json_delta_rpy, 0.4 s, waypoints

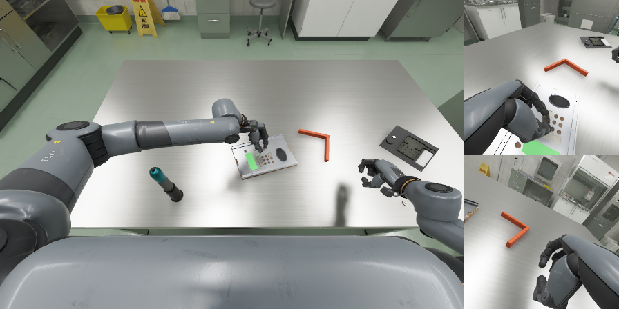R 369 -477 54, 17 15 -97, 96 -23 14, 5, tips 17 31 108, 25 61 109, 6 44 75, -13 40 67. L 477 -114 82, -45 -34 -83, -81 55 21, 2, tips 16 -33 124, 25 -60 125, 6 -44 67, -13 -42 60. Base. Head 0 60. Camera 117 0 647, 50 0 -87, 0 -100 0

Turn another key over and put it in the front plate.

{"right": {"position": {"x": -20.2, "y": -100.0, "z": -10.0}, "rotation": {"roll": -7.2, "pitch": 4.5, "yaw": 3.7}, "thumb": {"thumb_x": 0.1, "thumb_y": 0.1, "thumb_z": 0.0}, "index": {"index_x": -0.5, "index_y": 0.2, "index_z": 0.9}, "middle": {"middle_x": 0.0, "middle_y": 0.0, "middle_z": 0.1}, "ring": {"ring_x": 0.0, "ring_y": 0.0, "ring_z": 0.1}}, "left": {"position": {"x": -5.0, "y": -25.0, "z": -15.0}, "rotation": {"roll": 9.5, "pitch": -16.6, "yaw": -15.7}, "grip": 0.00, "thumb": {"thumb_x": 1.0, "thumb_y": -6.6, "thumb_z": -1.9}, "index": {"index_x": 0.0, "index_y": 5.9, "index_z": -1.7}, "middle": {"middle_x": 0.0, "middle_y": 0.0, "middle_z": -0.1}, "ring": {"ring_x": 0.2, "ring_y": 0.2, "ring_z": 0.2}}, "head": {"pan": -0.1, "tilt": 0.0}}
